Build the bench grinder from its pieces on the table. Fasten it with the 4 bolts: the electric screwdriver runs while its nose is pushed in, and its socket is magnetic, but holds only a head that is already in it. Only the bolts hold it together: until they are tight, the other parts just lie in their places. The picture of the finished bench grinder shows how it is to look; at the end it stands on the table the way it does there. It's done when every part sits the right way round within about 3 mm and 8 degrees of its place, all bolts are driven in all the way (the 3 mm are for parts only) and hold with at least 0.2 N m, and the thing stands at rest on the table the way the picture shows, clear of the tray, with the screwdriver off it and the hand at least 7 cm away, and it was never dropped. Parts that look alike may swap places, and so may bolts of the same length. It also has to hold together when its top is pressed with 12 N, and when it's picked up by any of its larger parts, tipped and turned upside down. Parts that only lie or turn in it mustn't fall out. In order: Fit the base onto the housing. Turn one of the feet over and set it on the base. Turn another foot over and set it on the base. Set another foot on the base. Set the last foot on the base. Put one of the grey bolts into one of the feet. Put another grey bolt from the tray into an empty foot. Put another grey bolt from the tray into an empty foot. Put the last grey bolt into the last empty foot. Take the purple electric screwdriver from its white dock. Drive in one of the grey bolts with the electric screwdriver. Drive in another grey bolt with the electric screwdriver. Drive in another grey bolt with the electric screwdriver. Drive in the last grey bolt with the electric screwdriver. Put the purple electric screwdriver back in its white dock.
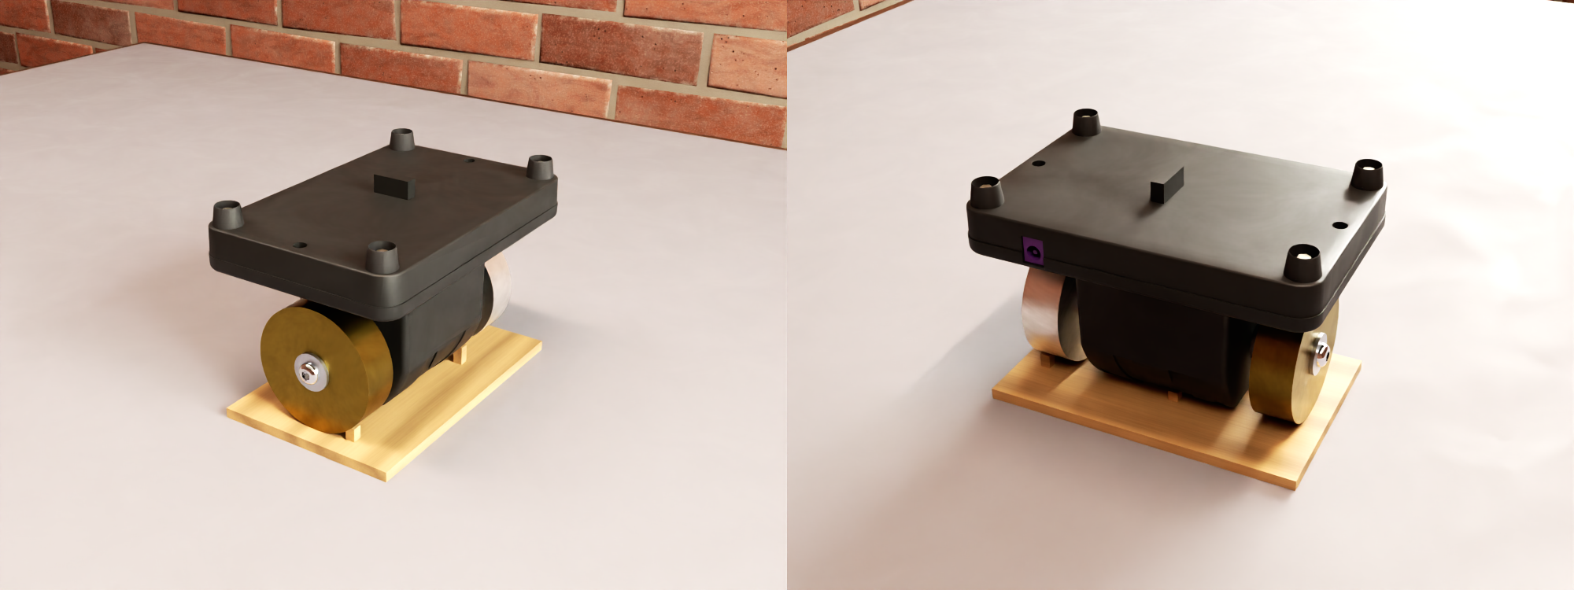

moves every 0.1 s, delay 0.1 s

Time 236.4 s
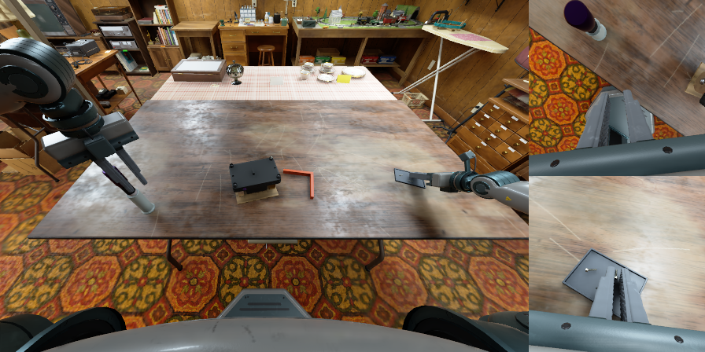C551 R662652373497569573600500503010e664570246 L416597317499600500571500570022e342540277 E500550

R499502500
R499502500
R499502500
R499499499
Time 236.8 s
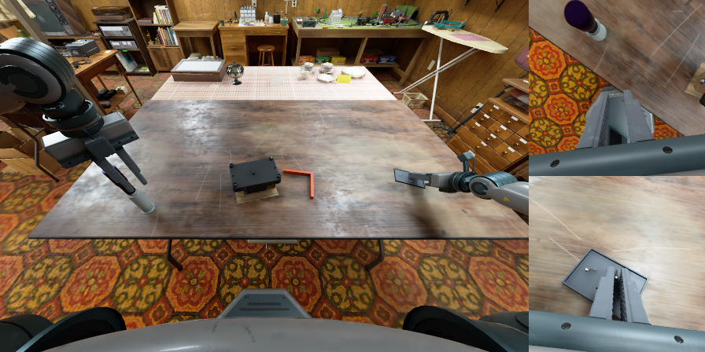C551 R662653373497569573600500503010e664571247 L416597317500600500571500570022e342540277 E500550

hold
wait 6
R500500499500500500490
hold
hold
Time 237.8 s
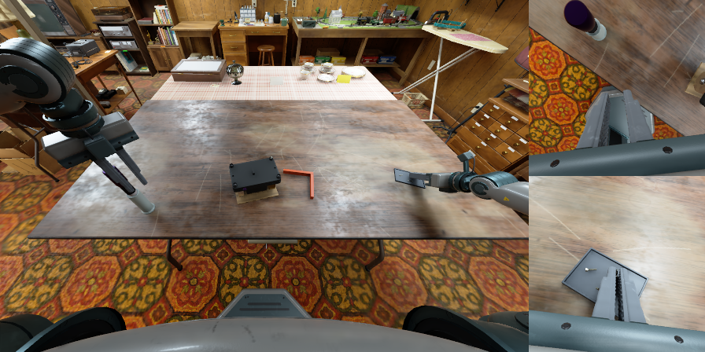C551 R662653373497569573600500503005e664571246 L416597317499600500571500570022e342540277 E500550

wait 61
R499499499
R499497499
R499493499
R497488499500501501500
R491483498499501502500
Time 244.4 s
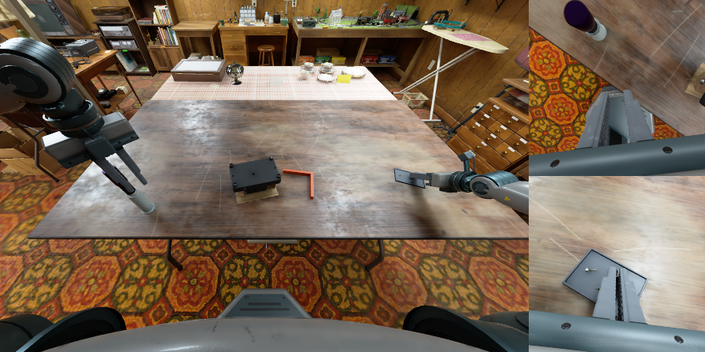C551 R662652373497569573600500503005e664570246 L416597317499600500571500570022e342540277 E500550

R482479496498502504500
R471477494496503506500
R458477493493505509500
R449478492492506512500
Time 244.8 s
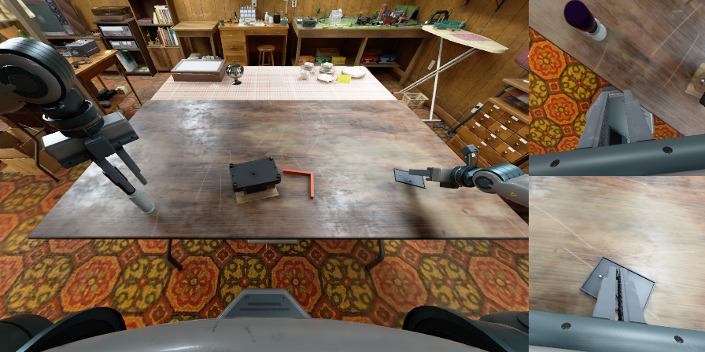C551 R653645371495572570600507499005e664566245 L416597317499600500571500570022e342540277 E500550

R443479491490507513500
R439480489490507514500
R436481488489508514500
R435481487489508514500
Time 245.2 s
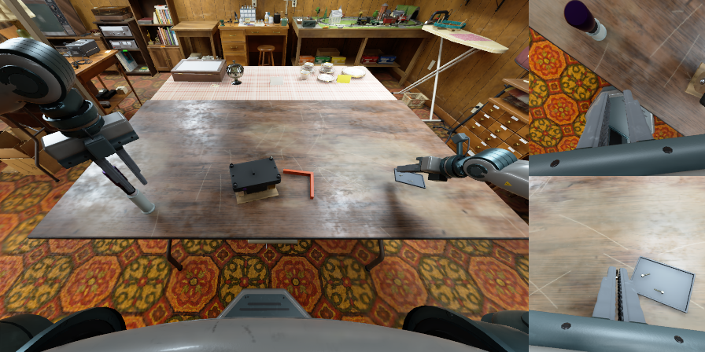C551 R633638368489578561597522488005e664567247 L416597317499600500571501570022e342540277 E500550

R436482487489508514500
R437483487488508513500
R436484486488509513500
R436484486488509513500e490519531
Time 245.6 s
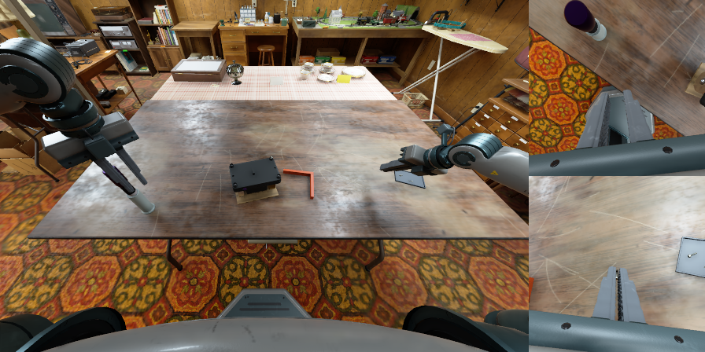C551 R610632364482584552590535474005e662573254 L416597317499600500571501570022e342540277 E500550

R435485486488509512500
R434486487488509512500
R433487487487509511500
R433488486487510511500
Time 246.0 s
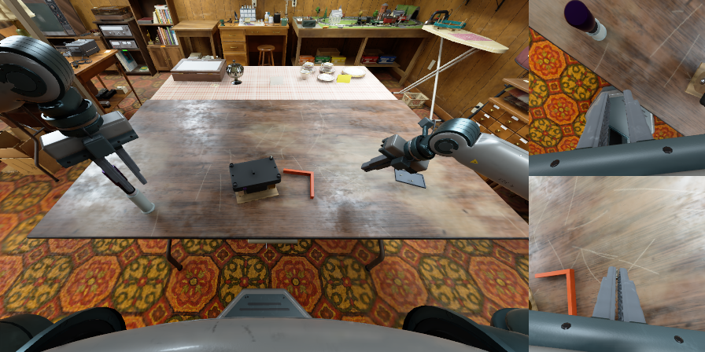C550 R588623363475588541581542459005e659575270 L417592319499600500571500571022e343536279 E500550

R434487486487510511500
R434487486487510511500
R433486486486509510500e468516549
R433487487486509510500
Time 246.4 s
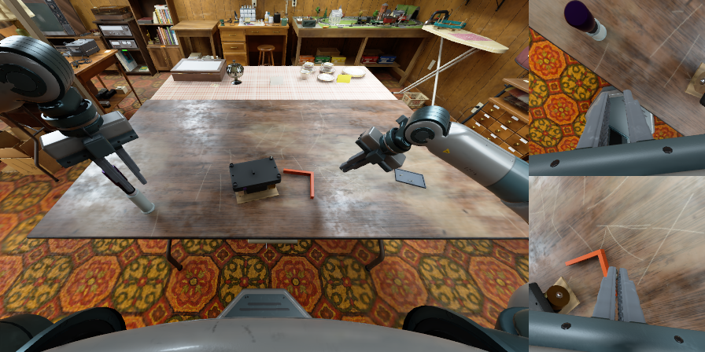C550 R568619359469590532571544445005e652581282 L417592319499600500571500571022e343536279 E500550

R434487487486510509500
R436488487486510509500
R436489487486510509500
R436490487485510508500
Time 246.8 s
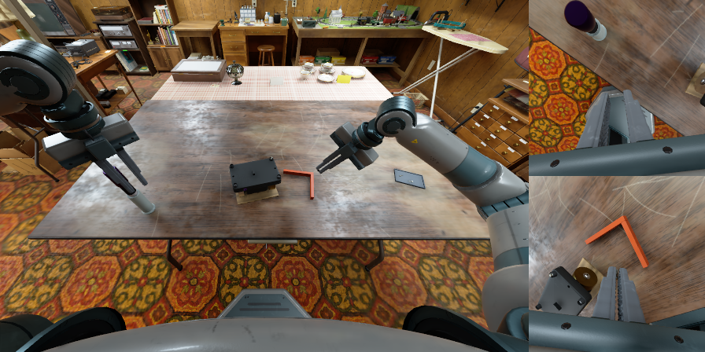C551 R542620351462590520557539428005e635592298 L416597317499600500571501570022e342540277 E500550

R434490487485510508500
R433491488485510508500
R434493488485510507500e451508536
R435494487485510507500
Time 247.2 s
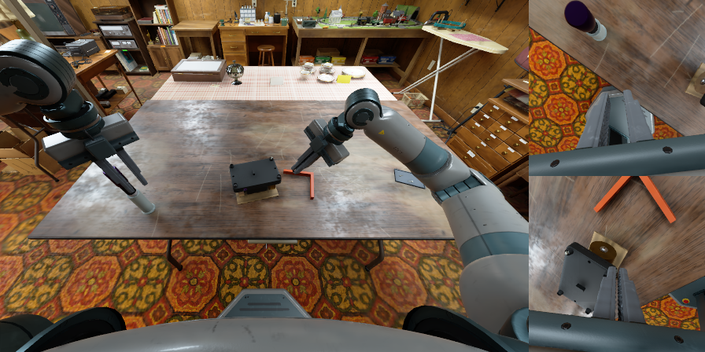C551 R519617347456589508544529415005e619596312 L416597317499600500571500570022e342540277 E500550

R436495486485509507500
R436495486485509507500
R435495486485509506500
R436497487485509506500
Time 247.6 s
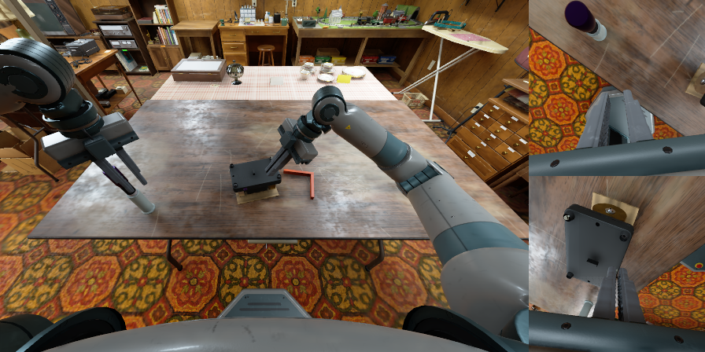C551 R497615342450586497533516407005e601598321 L416597317500600500571500570022e343540277 E500550

R442500489486509505500
R452504491488507504500
R464506493491506503500
R476507494494504502500
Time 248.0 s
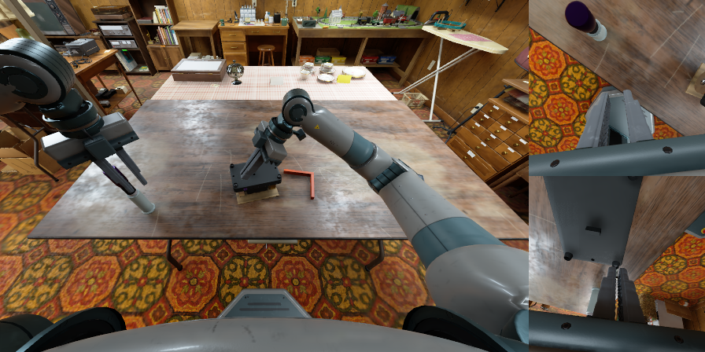C551 R479616339445583488524502403005e587602325 L416597316500600500571500570022e343540277 E500550

R487507496
R495506498499501501500
hold
hold
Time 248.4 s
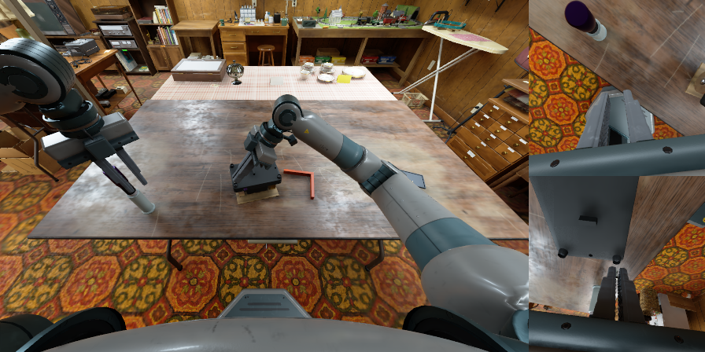C551 R475619339444582487521499402005e584604325 L416597316500600500571500570022e343540277 E500550

R501500499
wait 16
R501500500
R501503501
R502506501
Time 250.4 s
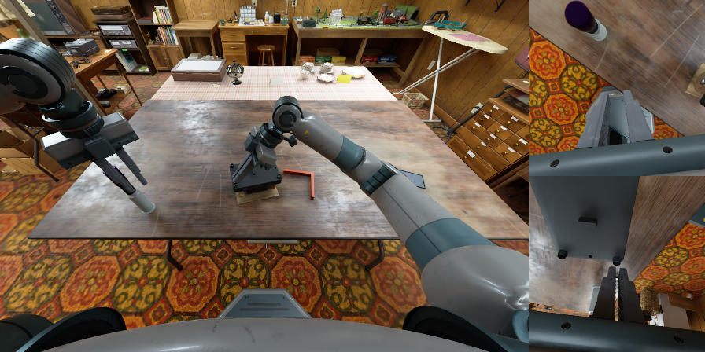C551 R475619339444582487521500402005e584605324 L416597316500600500571500570022e343540277 E500550

R503507501
R503506500
R503504500
R502502499
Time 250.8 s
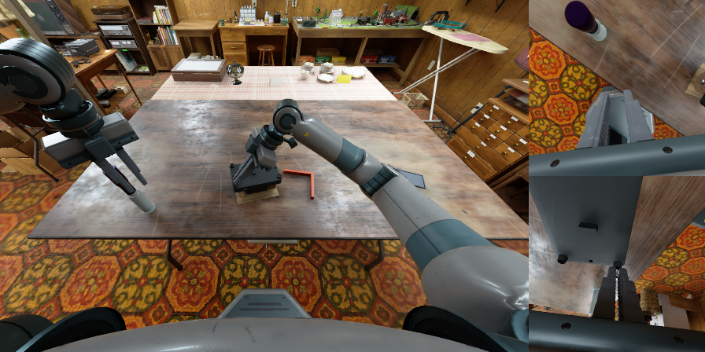C551 R476621339444582487521499402005e585606323 L416597316500600500571500570022e343540277 E500550

R501501499
R500501499
hold
hold
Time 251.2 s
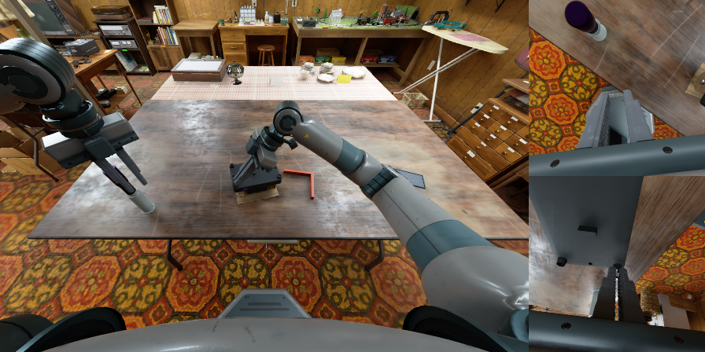C551 R476622339444582487521500402005e585606323 L416597316500600500571500570022e343540277 E500550

R501500499
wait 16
R501498499
R502498499
hold
R502500499
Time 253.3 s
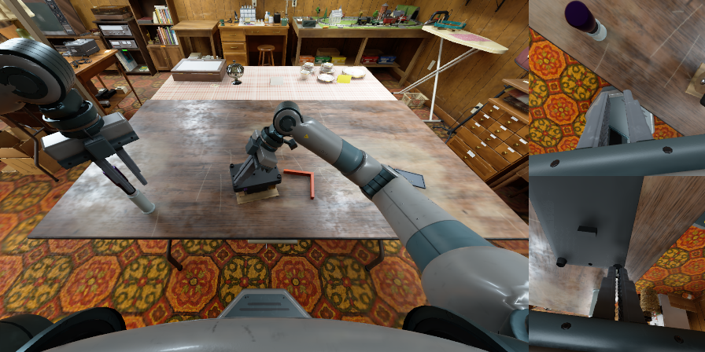C551 R476622339444582487521500402005e585606323 L416597316500600500571500570022e343540277 E500550

hold
hold
R501500499
hold
R501500499
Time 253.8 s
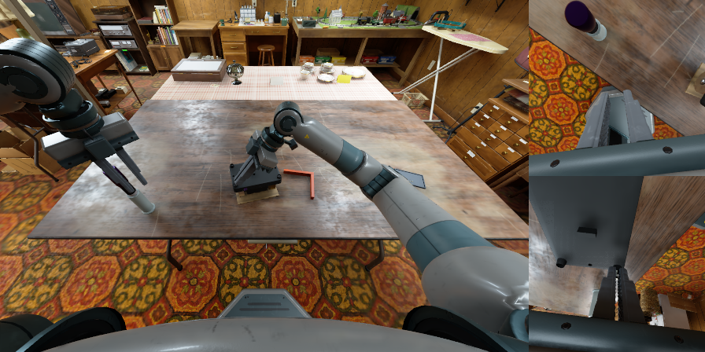C551 R476623339444582487521500402005e585606323 L416597316500600500571500570022e343540277 E500550

R501500499
R501501499
R500501499
R500501499
R500501499
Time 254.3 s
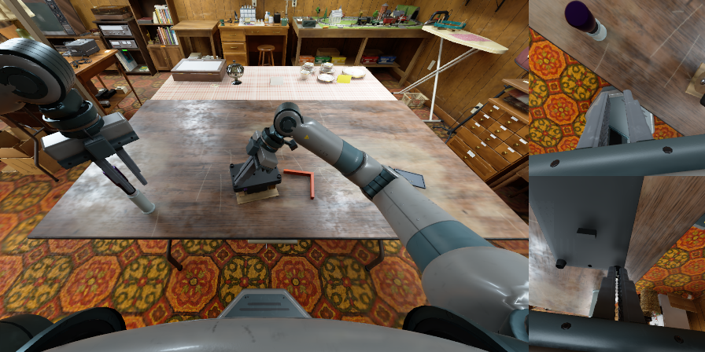C551 R476623339444582487521500402005e585607323 L416597316500600500571500570022e343540277 E500550

R500502498
R501499499
R500499499
hold
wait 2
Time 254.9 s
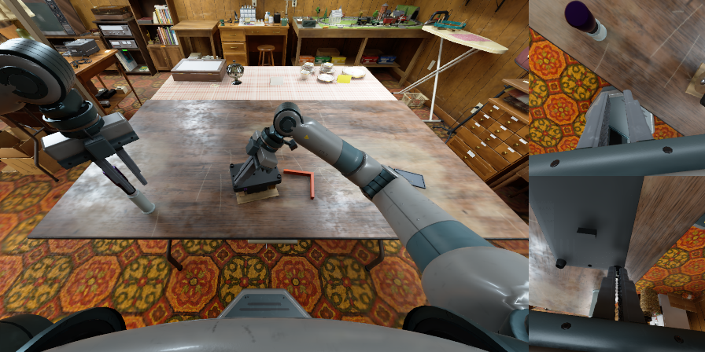C551 R476623339444582487521499402005e585607323 L416597317500600500571500570022e343540277 E500550

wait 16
R501499498
R501500498
hold
R502500498
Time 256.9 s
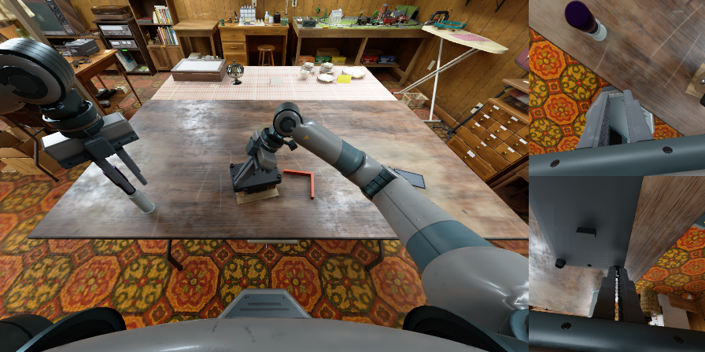C551 R476623339444582487521500402005e585607323 L416597316500600500571500570022e343540277 E500550

hold
R502500499
R501500500
R501500501
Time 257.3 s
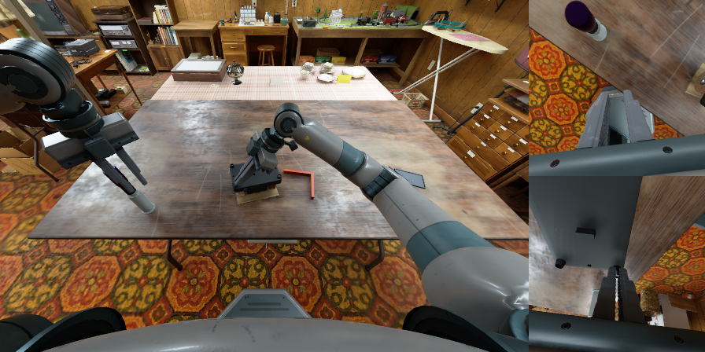C551 R476623339444582487522500402005e586607323 L416597316500600500571500570022e343540277 E500550

R500500501
hold
R499500500
R499500499
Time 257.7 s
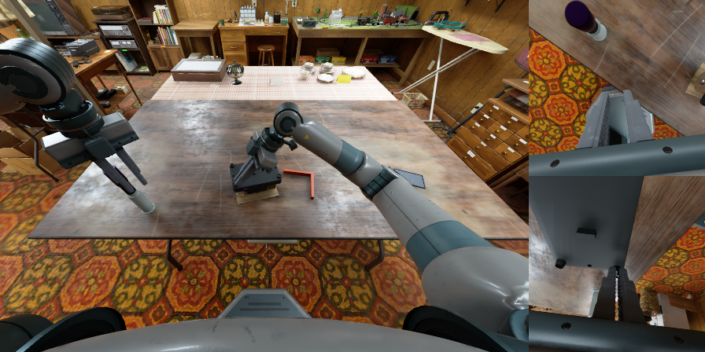C551 R476623340444582487522499402005e585607323 L416597317500600500571500570022e343540277 E500550

R499500498
R499499497
hold
R501500497
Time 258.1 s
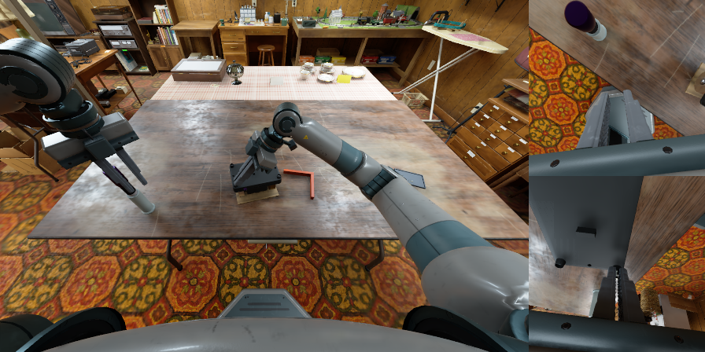C551 R475623339444582487521500402005e585607323 L416597317500600500571500570022e343540277 E500550

hold
R503500498
hold
R503500499
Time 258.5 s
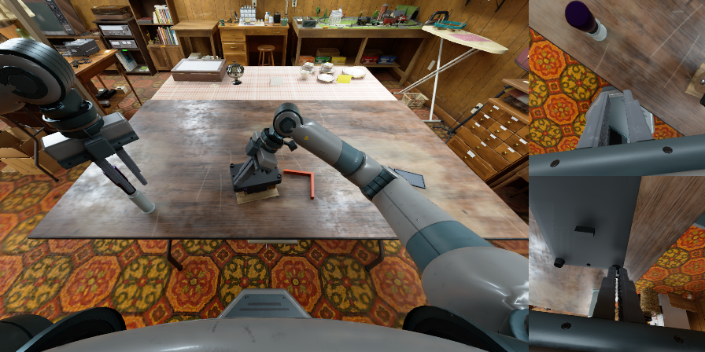C551 R476623339444582487521500402005e585607323 L416597316500600500571500570022e343540277 E500550

hold
R503500500
R502500501
hold
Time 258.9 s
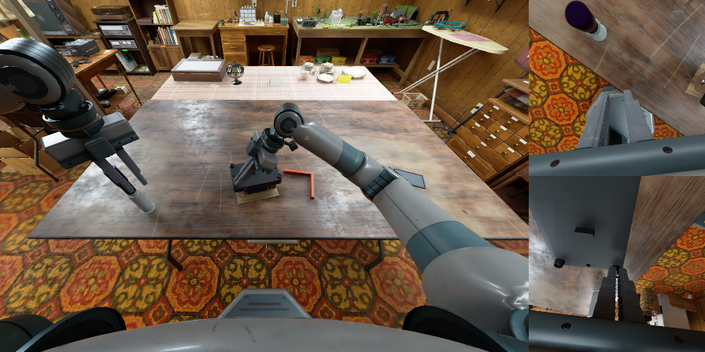C551 R476623339444582487522500402005e586607323 L416597317500600500571500570022e343540277 E500550

R501499501
R500500500
hold
R499500498
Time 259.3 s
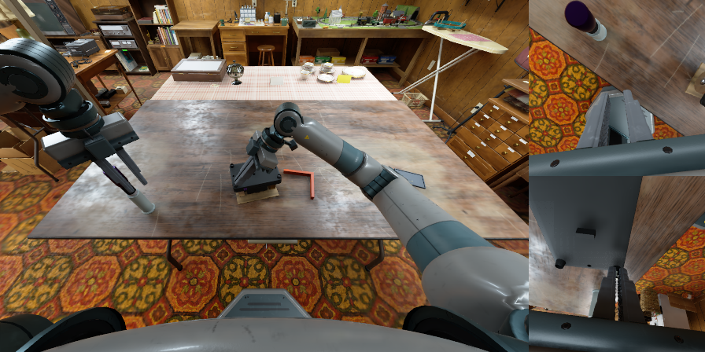C551 R476623339444582487521499402005e585607323 L416597317500600500571500570022e343540277 E500550

hold
hold
R500499498
hold
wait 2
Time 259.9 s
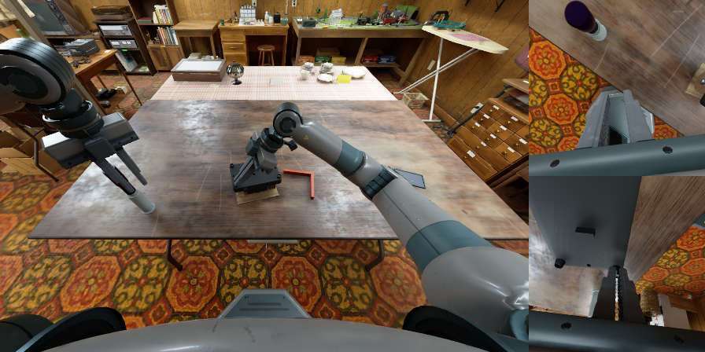C551 R476623339444582487521500402005e585607323 L416597317500600500571500570022e343540277 E500550

Re502494503
hold
hold
hold
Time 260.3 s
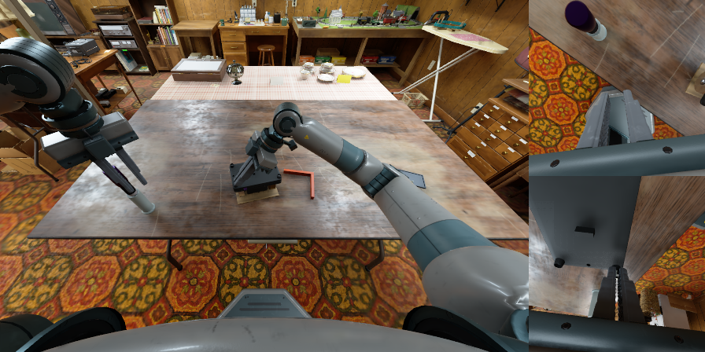C551 R476623339444582487522500402005e586605324 L416597316500600500571500570022e343540277 E500550

hold
hold
hold
R501499499500500500500
hold
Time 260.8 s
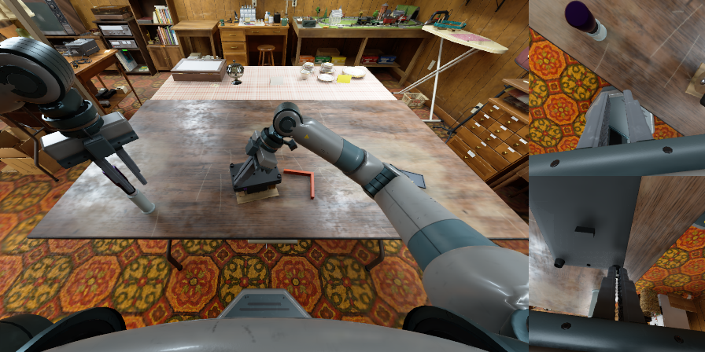C551 R476623339444582487521499402005e586605324 L416597316500600500571500570022e343540277 E500550

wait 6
R501498499
hold
hold
R501498500
hold
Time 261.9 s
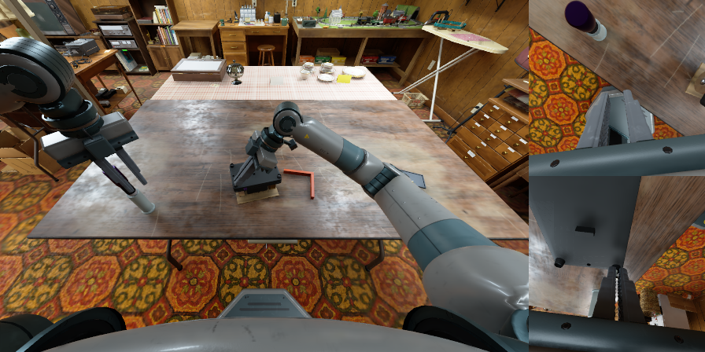C551 R476623339444582487521499402005e586605324 L416597316500600500571500570022e343540277 E500550

R501499501
R501500500
hold
R501501499
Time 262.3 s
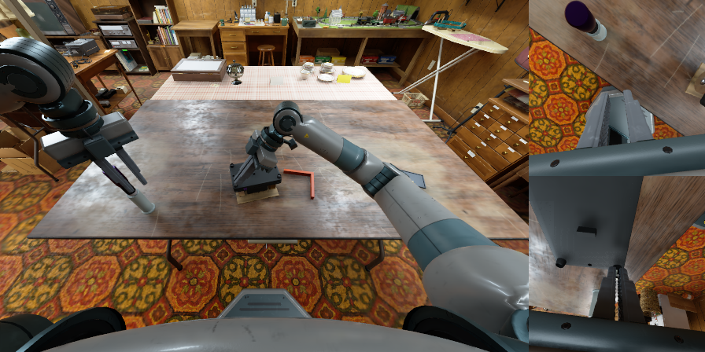C551 R476623339444582487521499402005e586605324 L416597316500600500571500570022e343540277 E500550

hold
R501501499
R501501499
R501502498
hold
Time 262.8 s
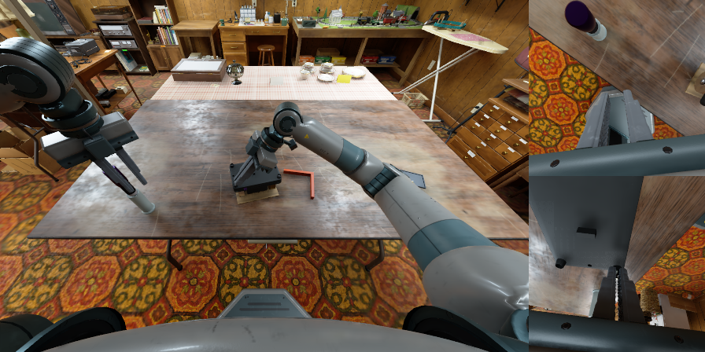C551 R476623339444582487521500402005e586605324 L416597316500600500571500570022e343540277 E500550

R501500500
hold
hold
hold
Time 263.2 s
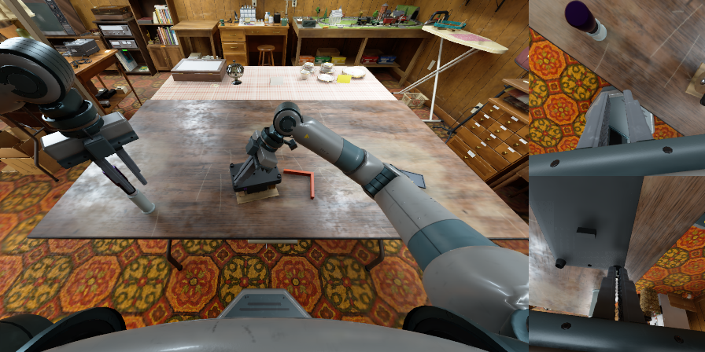C551 R476623340444582487522499402005e586605324 L416597317500600500571500570022e343540277 E500550

hold
hold
hold
hold
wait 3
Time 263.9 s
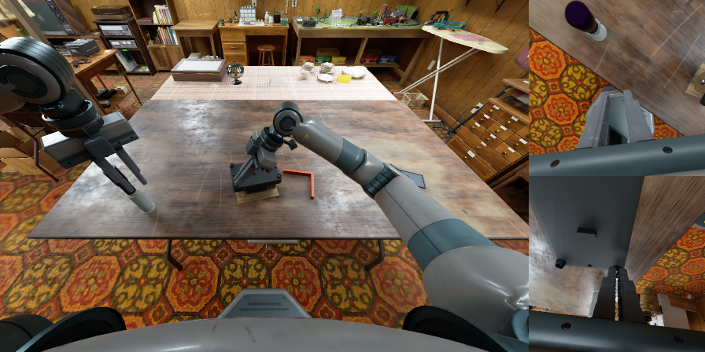C551 R476623340444582487522499402005e586605324 L416597317500600500571500570022e343540277 E500550

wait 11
R502501499
R502500500
hold
hold
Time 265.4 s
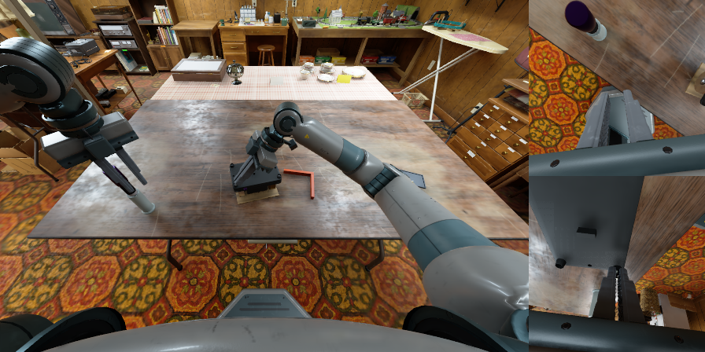C551 R476623340444582487522499402005e586605324 L416597317500600500571500570022e343540277 E500550

R501500501
hold
R500500500
R500500498
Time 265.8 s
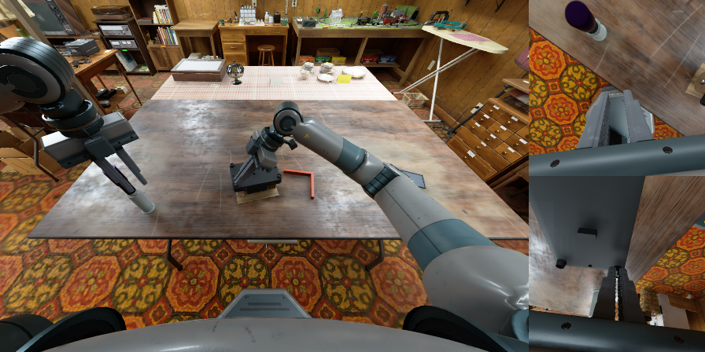C551 R476623340444582487522499402005e586605324 L416597317500600500571500570022e343540277 E500550

hold
R501500497
R501501497
R502501497
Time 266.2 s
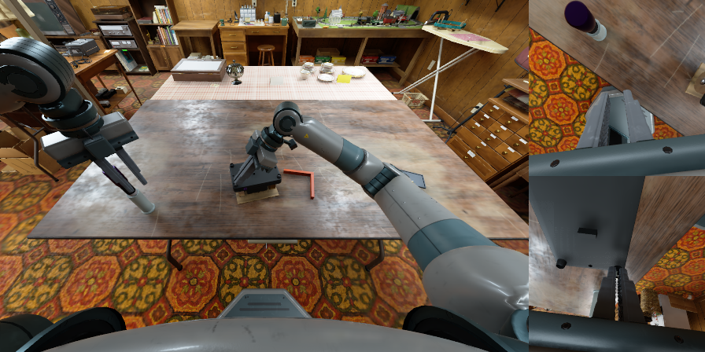C551 R476623340444582487521500402005e586605324 L416597317500600500571500570022e343540277 E500550

hold
R503500498
R503500499
hold
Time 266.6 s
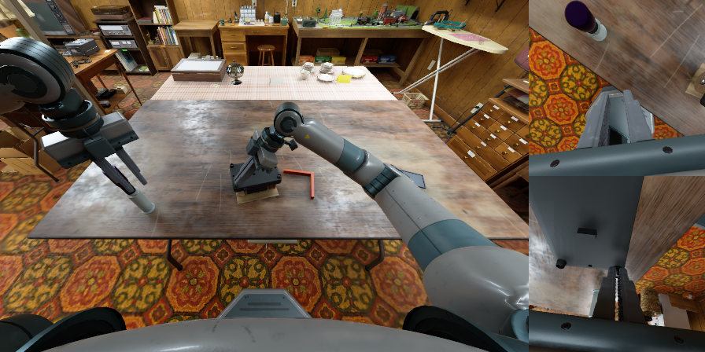C551 R476623339444582487521500402005e587605323 L416597316500600500571500570022e343540277 E500550

R502501501
hold
R501500502
hold
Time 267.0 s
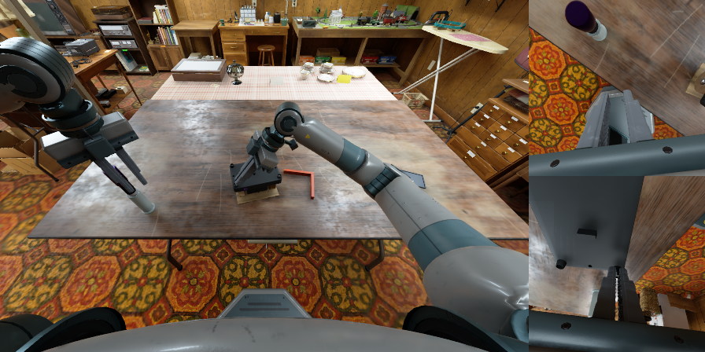C551 R476623340444582487522499402005e587605323 L416597317500600500571500570022e343540277 E500550

R500500501
R499500500
hold
R499500498
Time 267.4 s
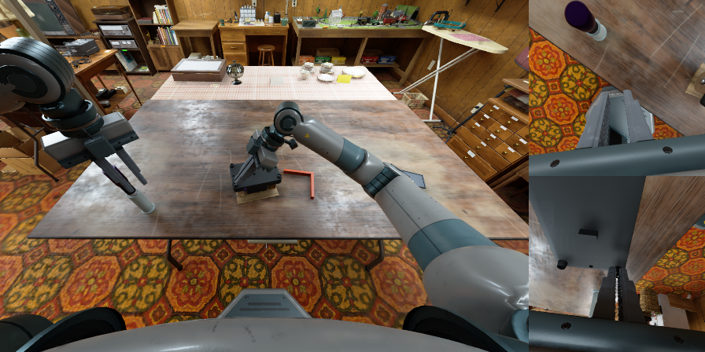C551 R476623340444582487522499402005e586605324 L416597317500600500571500570022e343540277 E500550

hold
hold
R500500497
hold
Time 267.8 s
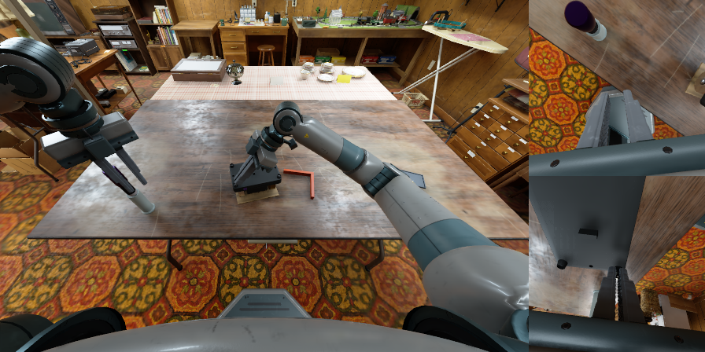C551 R476623340444582487521499402005e586605324 L416597317500600500571500570022e343540277 E500550

R501500497
hold
hold
hold
